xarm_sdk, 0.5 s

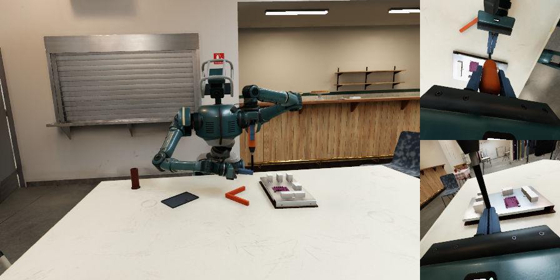R 450 105 98, 0 98 -18, 100 0 0, 2. L 450 111 270, 0 1 -100, -100 5 0, 34. Base. Camera 1565 -147 467, -98 6 -18, 6 100 -4
right.set_servo_cartesian([450.5, 104.8, 98.2, 179.6, -79.8, 90.4])
right.set_gripper_position(12)
left.set_servo_cartesian([450.1, 111.3, 270.2, -180.0, 0.6, -93.0])
left.set_gripper_position(263)
base.move(0.0, 0.0, 0.0)

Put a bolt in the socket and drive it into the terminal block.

right.set_servo_cartesian([450.4, 104.8, 98.1, 179.5, -80.3, 90.6])
right.set_gripper_position(128)
left.set_servo_cartesian([449.4, 110.9, 269.3, -180.5, -0.1, -93.0])
left.set_gripper_position(3)
base.move(0.0, -0.2, 0.0)
